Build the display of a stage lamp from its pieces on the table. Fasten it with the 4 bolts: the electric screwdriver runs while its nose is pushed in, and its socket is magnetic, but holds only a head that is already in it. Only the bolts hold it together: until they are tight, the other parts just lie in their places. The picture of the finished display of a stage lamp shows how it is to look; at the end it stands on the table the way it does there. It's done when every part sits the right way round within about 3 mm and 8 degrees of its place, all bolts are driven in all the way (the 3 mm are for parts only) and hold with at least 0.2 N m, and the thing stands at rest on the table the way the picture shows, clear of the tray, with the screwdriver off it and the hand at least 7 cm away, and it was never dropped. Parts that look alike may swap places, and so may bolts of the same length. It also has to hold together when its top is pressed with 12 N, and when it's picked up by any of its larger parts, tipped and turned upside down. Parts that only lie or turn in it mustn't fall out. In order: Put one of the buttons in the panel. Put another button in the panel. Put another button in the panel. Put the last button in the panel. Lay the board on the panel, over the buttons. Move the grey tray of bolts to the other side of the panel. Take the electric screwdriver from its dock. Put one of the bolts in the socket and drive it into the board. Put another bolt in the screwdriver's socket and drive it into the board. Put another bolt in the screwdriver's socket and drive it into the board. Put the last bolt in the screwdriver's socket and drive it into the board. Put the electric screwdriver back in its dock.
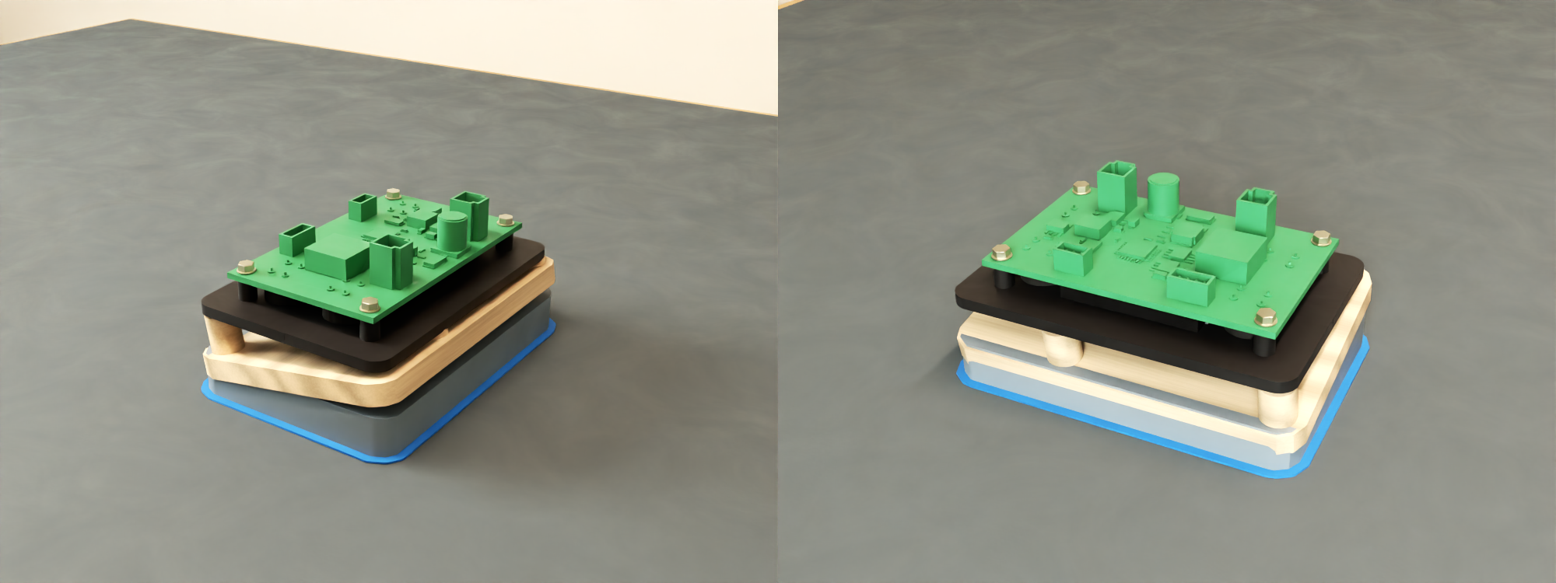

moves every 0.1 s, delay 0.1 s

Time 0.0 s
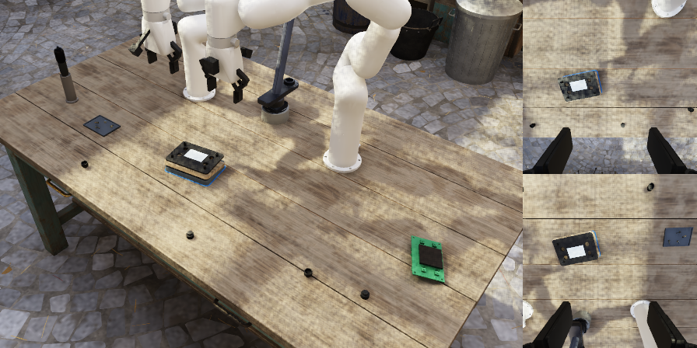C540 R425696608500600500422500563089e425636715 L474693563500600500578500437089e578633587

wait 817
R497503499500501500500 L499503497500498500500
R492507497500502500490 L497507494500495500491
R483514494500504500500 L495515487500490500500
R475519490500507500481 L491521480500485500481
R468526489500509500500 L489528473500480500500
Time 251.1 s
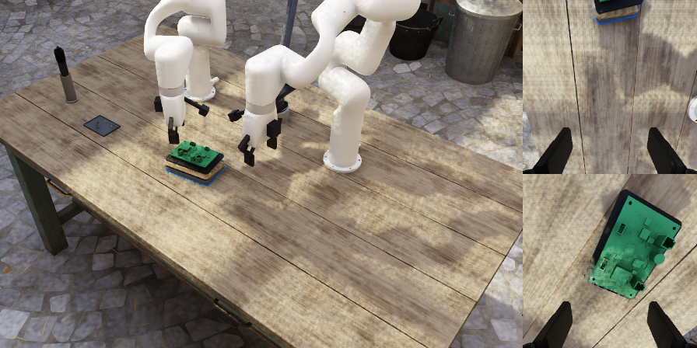C540 R431746590500600499502499400089e437633682 L499723535500600500563500578089e580634598

R466505522501468500500
R467505522501468500500
R466504521500468501500
R467505522500468500500
R466505522500468500500
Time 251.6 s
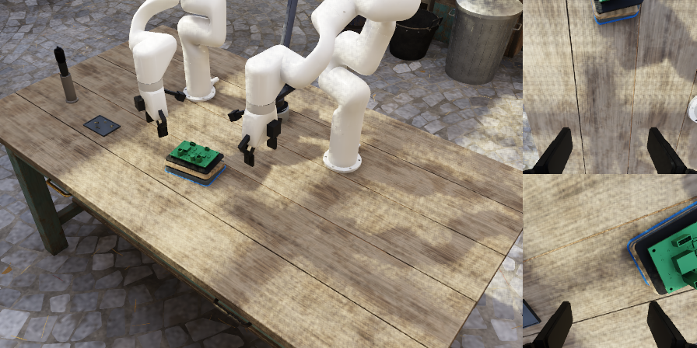C540 R413748601499600500557500418089e437632688 L499723535500600500563500578089e580634598

R465505523500468500500
R466505522500468500500
R465504522500468501500
R466504522500468501500
R466505522500468500500
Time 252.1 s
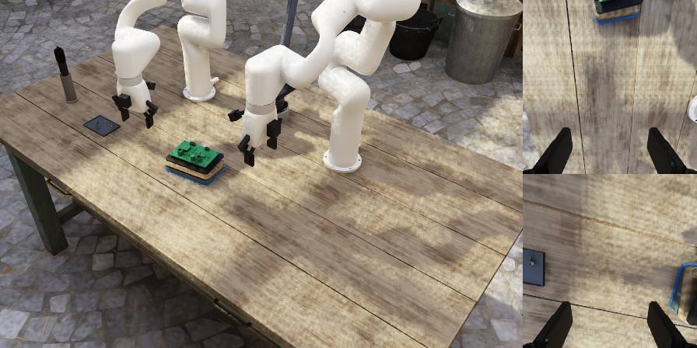C540 R394751613500600499593500464089e436632691 L499723535500600500563500578089e580634598

R466505521500468500500
R466505522501468500500
R466504522501468501500
R467504522500468500500
R466504522500469500500
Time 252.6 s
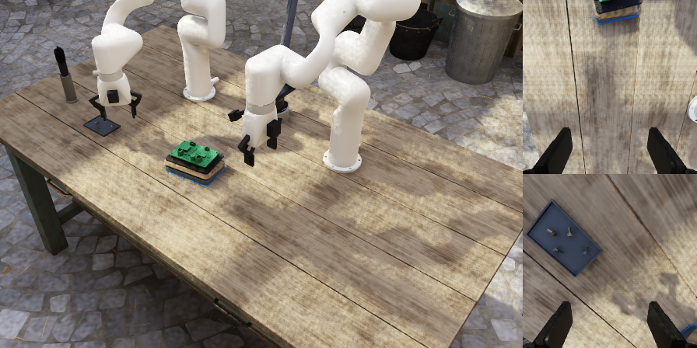C540 R376753624500600500598500522089e433632690 L499723535500600500563500578089e580634598

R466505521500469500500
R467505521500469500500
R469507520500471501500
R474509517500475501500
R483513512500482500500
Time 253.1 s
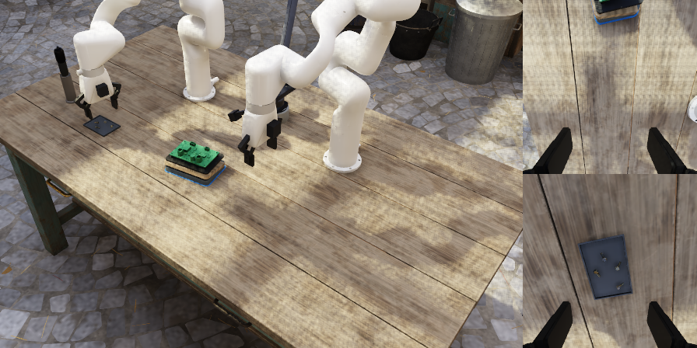C540 R359756635500600500572500570089e427633686 L499723535500600500563500578089e580634598

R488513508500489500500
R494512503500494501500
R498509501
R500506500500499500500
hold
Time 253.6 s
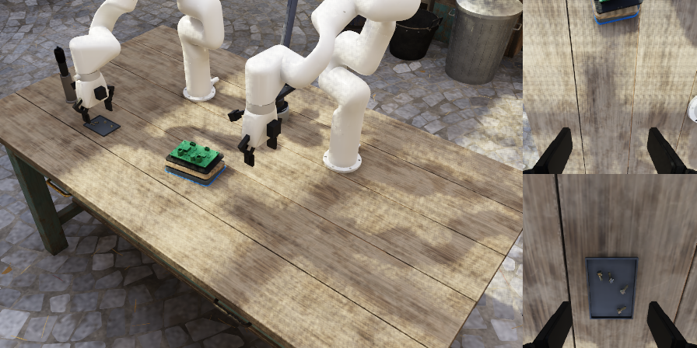C540 R355762638500600500560500580089e423634681 L499723535500600500563500578089e580634598

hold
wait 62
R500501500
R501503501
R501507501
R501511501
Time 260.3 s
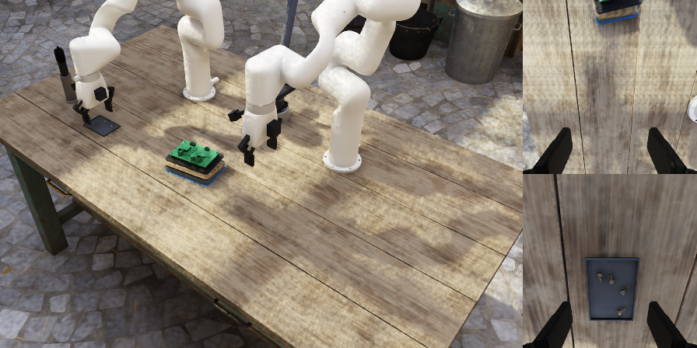C540 R355763638500600500560500580089e422635680 L499723535500600500563500578089e580634598

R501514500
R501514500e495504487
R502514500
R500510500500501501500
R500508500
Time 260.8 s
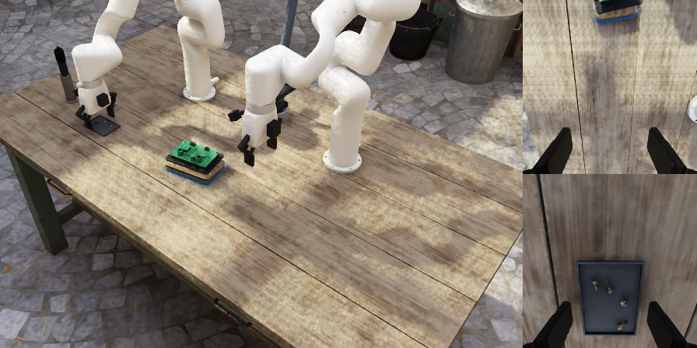C540 R355769638500600500560500580089e420637675 L499723535500600500563500578089e580634598

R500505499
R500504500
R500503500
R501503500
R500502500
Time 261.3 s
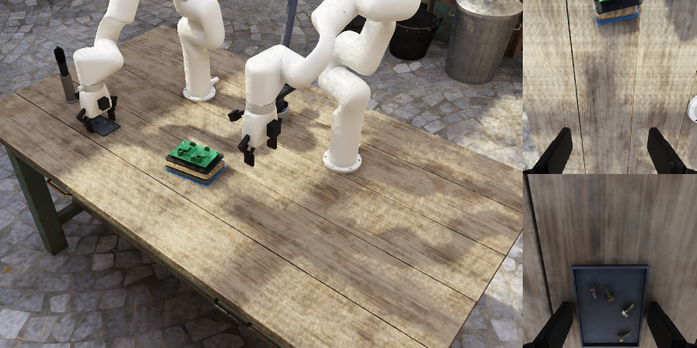C540 R355772638500600500561500579089e418638673 L499723535500600500563500578089e580634598

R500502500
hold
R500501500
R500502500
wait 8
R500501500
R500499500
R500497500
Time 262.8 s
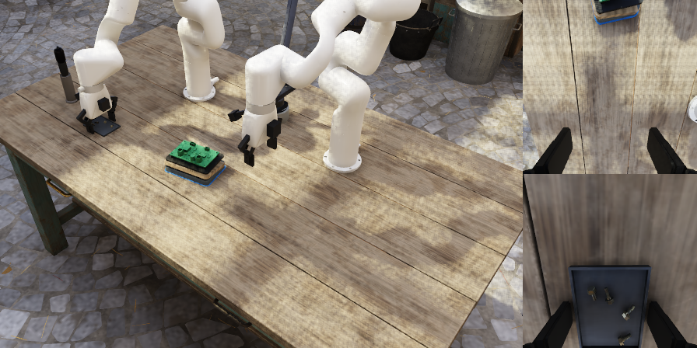C540 R355773638500600500561500579089e418638672 L499723535500600500563500578089e580634598

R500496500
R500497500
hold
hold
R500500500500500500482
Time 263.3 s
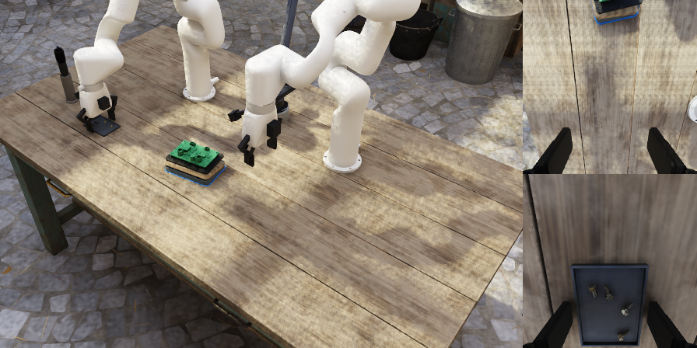C540 R355772638500600500561500579089e419637673 L499723535500600500563500578089e580634598

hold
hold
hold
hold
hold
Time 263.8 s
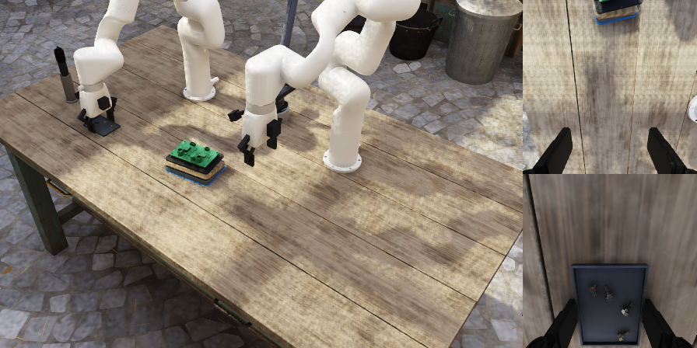C540 R355772638500600500561500580078e419637673 L499723535500600500563500578089e580634598

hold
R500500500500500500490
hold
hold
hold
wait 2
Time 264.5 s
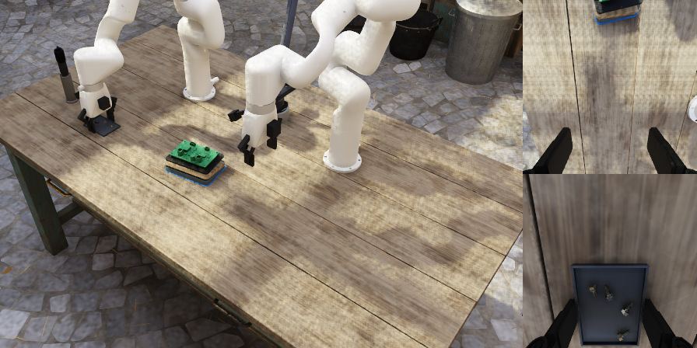C540 R356772638500600500560500580078e419637673 L499723535500600500563500578089e580634598

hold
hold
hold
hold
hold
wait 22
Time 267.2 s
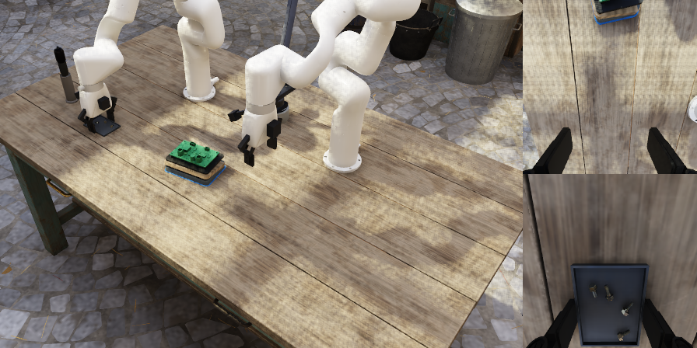C540 R356772638500600500560500580078e419637673 L499723535500600500563500578089e580634598

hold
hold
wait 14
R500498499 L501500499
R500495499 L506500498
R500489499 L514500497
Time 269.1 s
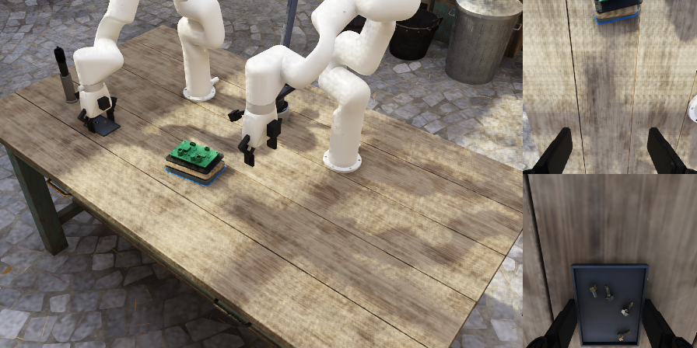C540 R356772638500600500561500580078e419637673 L499723535500600500563500578089e580634598

R499479499 L524500494
R500468498 L534500491
R505462493500502500500 L543500487
R511461487500503500500 L547500486
R518460480500504500500 L551500485
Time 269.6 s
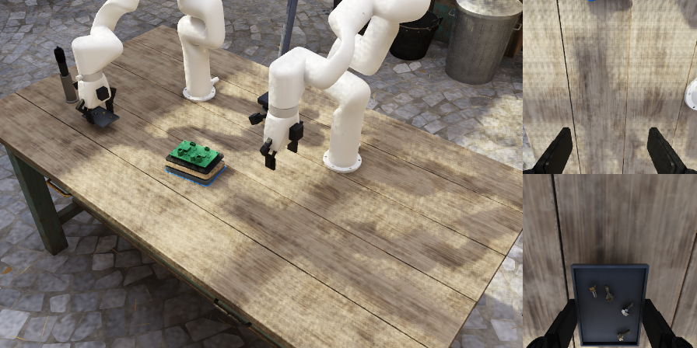C540 R357760636500600500562500578078e424634681 L516724530500600500563500578089e588636604

R524462475500505500500 L549500486
R529467469500506500500 L543500488
R533475465500507500500 L535500490
R536483461500507500500 L525500493
R537490461500506500500 L515501496
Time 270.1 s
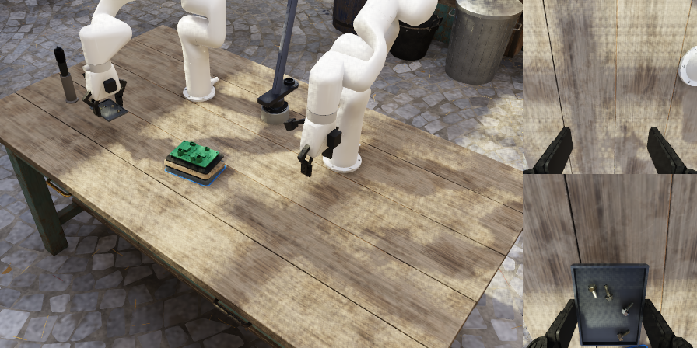C540 R372744622499600500571500571078e432632692 L538723524499600500563500578089e595641612

R537495461500506499500 L507501498
R538497460499506500500
R538498459499507500500
R539498460500507500500
R540497459500507500500
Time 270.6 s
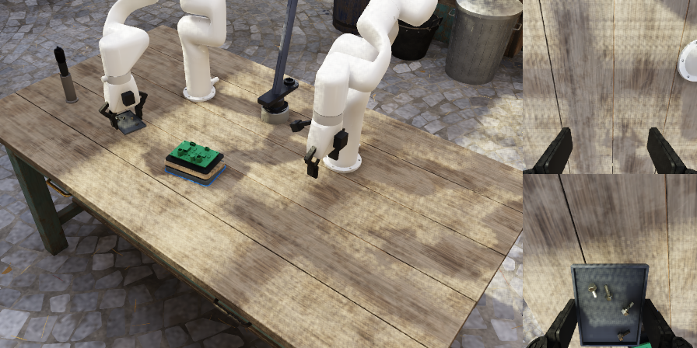C540 R392744601500600500579500561078e433632686 L541724523500600500563500578089e595642613

R540496459499506500500
R538497460499506500500
R538497460500506500500
R540497459500506500500
R540496458499507500500
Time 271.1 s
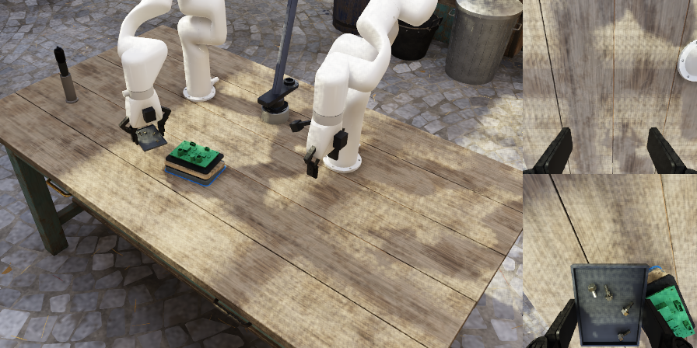C540 R413744581500600501586500551078e433634674 L541724523500600500563500578089e595642613

R538496458499507500500
R538496459499506500500
R538497460499506500500
R539497460499507500500e511516470
R539496459499507500500
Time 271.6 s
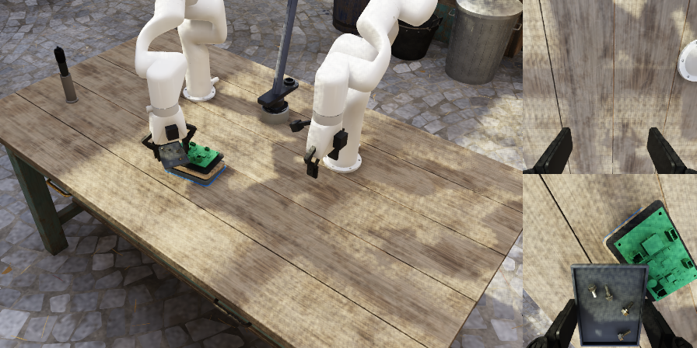C540 R434744560500600500592500540078e435640659 L541724523500600500563500578089e595642613

R538495459499506500500
R538494459499506500500
R539496460499506500500
R538500461499507500500
R534507462499507500500
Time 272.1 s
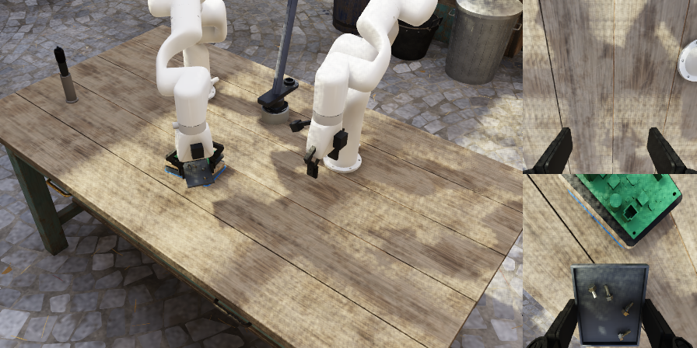C540 R455744539500600501596500528078e442652643 L541724523500600500563500578089e595642613

R531515464499507500500
R530522468499506500500
R525527472498506500500
R520528477498505500500
R513524483498503500500
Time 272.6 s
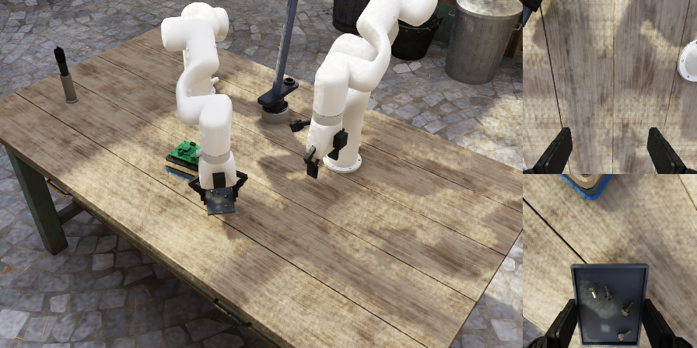C540 R470757524500600501599500516078e450675628 L541724523500600500563500578089e595642613

R509518488499502500500
R504512493
R501509497
R499507498
R499506499
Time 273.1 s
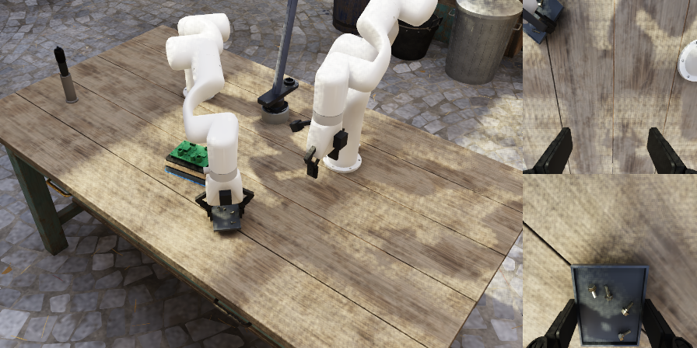C540 R474767520500600500599500514078e452688623 L541724523500600500563500578089e595642613

R500504499
R500500499
R501497499
hold
hold
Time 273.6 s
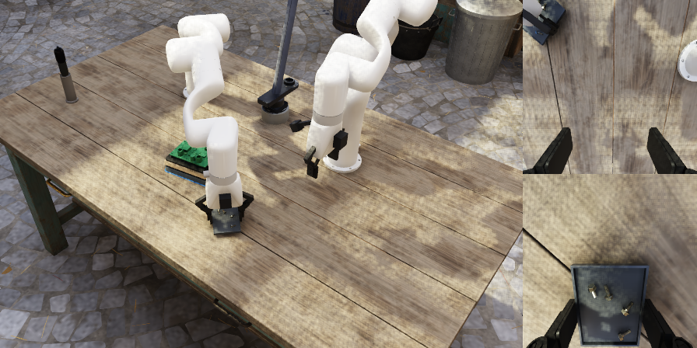C540 R474770520500600500599500514078e452689623 L541724523500600500563500578089e595642613

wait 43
R500498500
R500499500
R500500500
hold
R500499500
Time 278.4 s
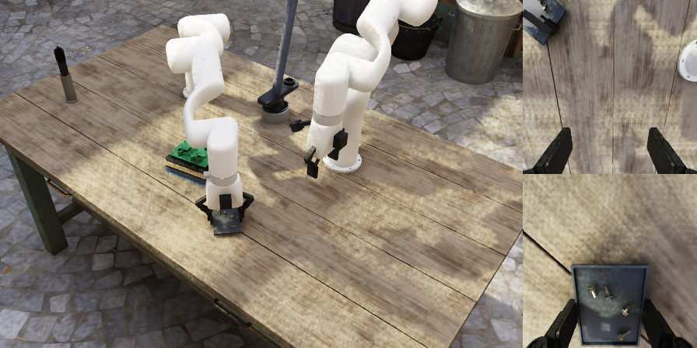C540 R474771520500600500599500514078e452690623 L541724523500600500563500578089e595642613

R500498499
R500499500
R500499500
hold
R500498499
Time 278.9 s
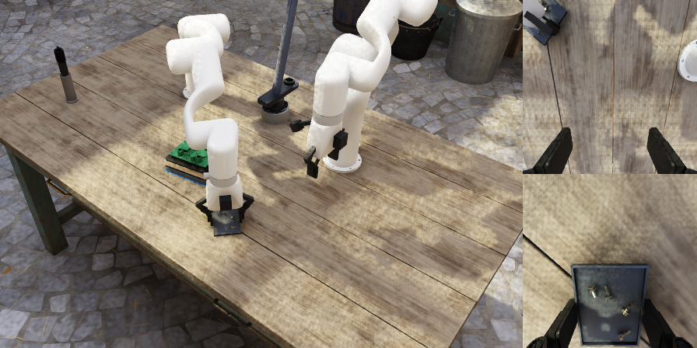C540 R474772520500600500599500514078e452690623 L541724523500600500563500578089e595642613

hold
hold
R500498500
hold
hold
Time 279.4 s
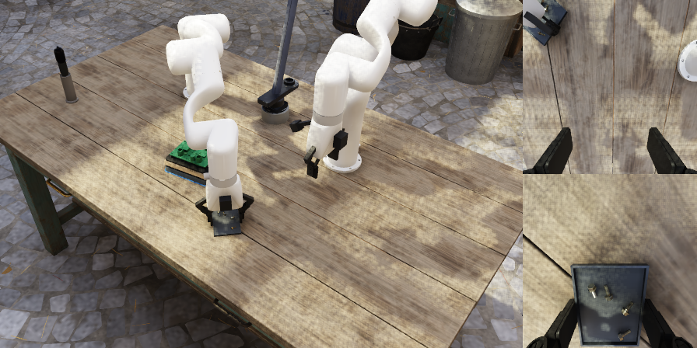C540 R474772520500600500599500514078e452690623 L541724523500600500563500578089e595642613

hold
hold
hold
hold
hold
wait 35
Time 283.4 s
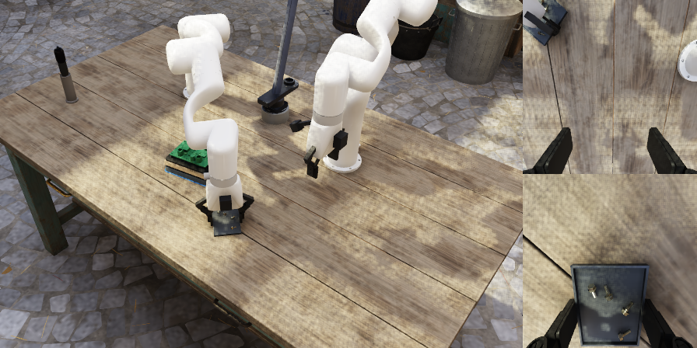C540 R474772520500600500599500514078e452690623 L541724523500600500563500578089e595642613

hold
hold
hold
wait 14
R500498500500501500500
hold
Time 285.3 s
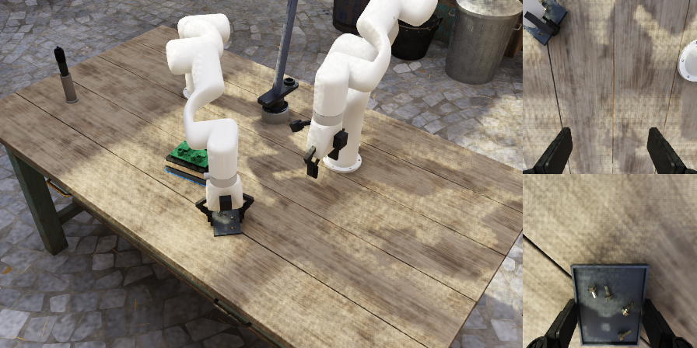C540 R474772520500600500599500514078e452690623 L541724523500600500563500578089e595642613

hold
hold
hold
hold
hold
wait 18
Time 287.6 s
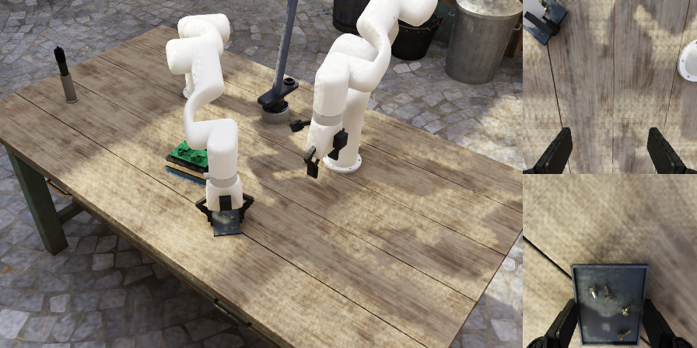C540 R474772520500600500599500513078e452690623 L541724523500600500563500578089e595642613

hold
hold
hold
hold
hold
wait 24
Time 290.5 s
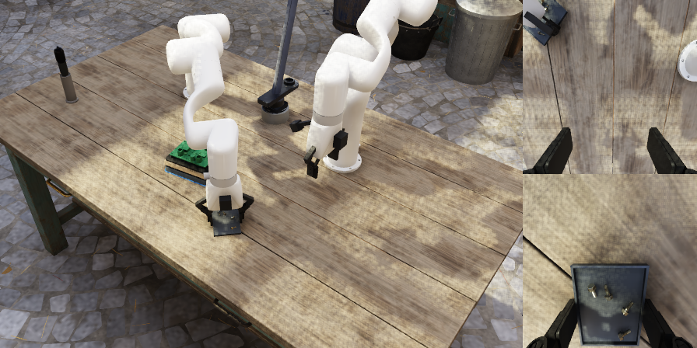C540 R474772520500600500599500513078e452690623 L541724523500600500563500578089e595642613

hold
hold
hold
hold
hold
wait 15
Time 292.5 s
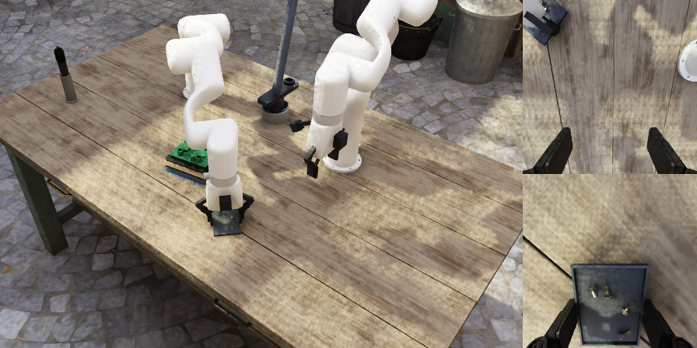C540 R474772520500600500599500513078e452690623 L541724523500600500563500578089e595642613

hold
hold
hold
hold
hold
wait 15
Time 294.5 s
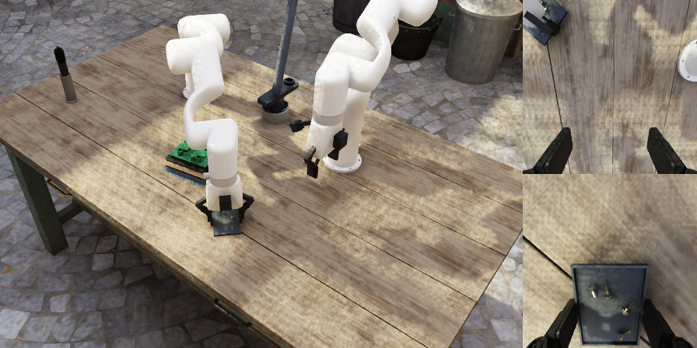C540 R474772520500600500599500513078e452690623 L541724523500600500563500578089e595642613

hold
hold
hold
hold
hold
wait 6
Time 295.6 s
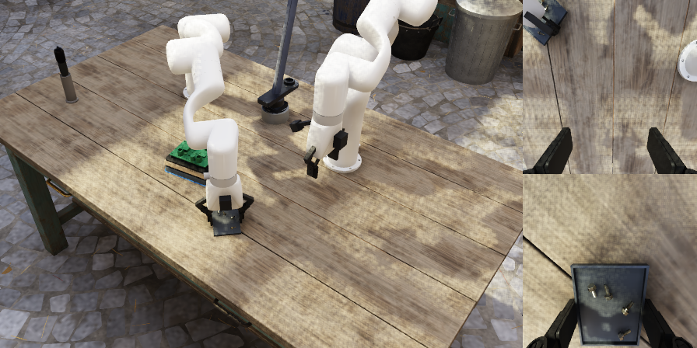C540 R474772520500600500599500513078e452690623 L541724523500600500563500578089e595642613

hold
hold
hold
hold
hold
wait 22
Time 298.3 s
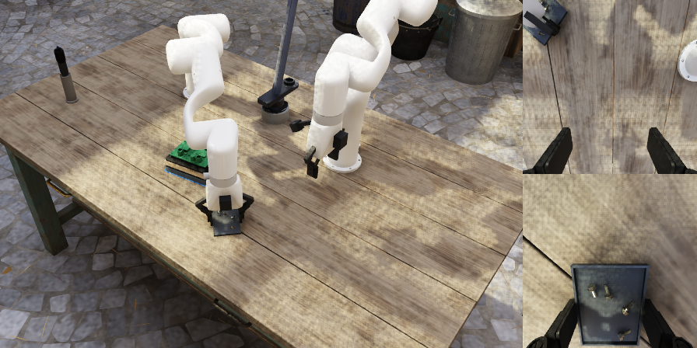C540 R474772520500600500599500513078e452690623 L541724523500600500563500578089e595642613

hold
hold
hold
hold
hold
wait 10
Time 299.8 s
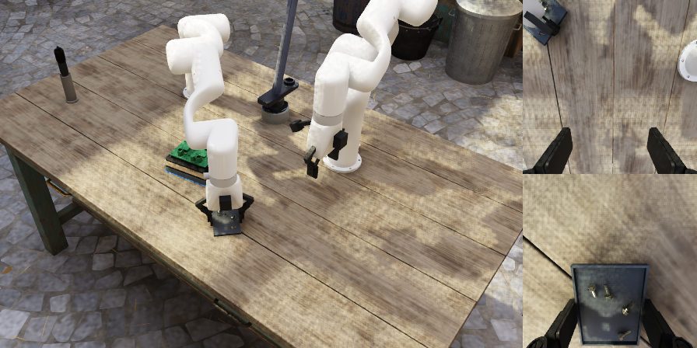C540 R474772520500600500599500513078e452690623 L541724523500600500563500578089e595642613

hold
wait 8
R500501499500500500514
hold
hold
hold
